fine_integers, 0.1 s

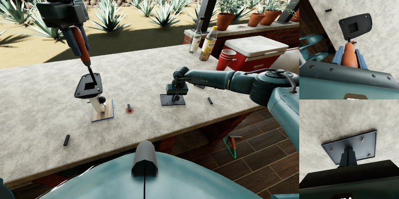R 586 -165 17, 17 0 -99, 1 100 0, 2. L 494 212 368, -1 2 -100, 96 -29 -1, 34. Base. Camera 109 -2 527, 68 -2 -73, -3 -100 0
58555,-16499,1653,208,29713,-31,187,49377,21198,36797,-25110,-18584,-45,3399,0,0,0

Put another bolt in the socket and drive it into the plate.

58550,-16568,2310,277,29711,28,0,49403,20475,37160,-26151,-17091,-61,5,1,1,-1
